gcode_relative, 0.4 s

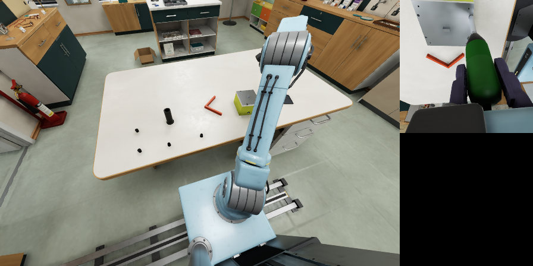R 511 -350 1019, -1 18 -98, -100 -9 -1, 36. Base. Camera 9 163 1407, 55 -17 -82, -30 -95 0

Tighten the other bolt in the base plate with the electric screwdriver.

G91 G1 X0.2 Y0.2 Z-5.2 A0.0 B0.0 C0.0 S26.7
